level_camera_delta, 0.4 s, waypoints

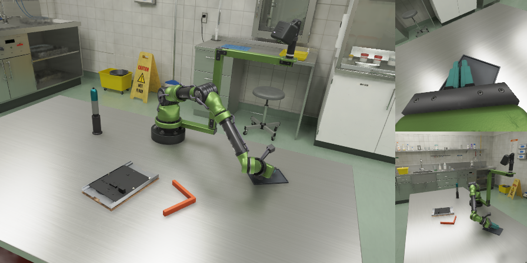R 357 682 1060, 61 47 64, 72 1 -70, 7. Camera 703, 3 44 90, 100 -7 0

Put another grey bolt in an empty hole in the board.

R500500500500500500497
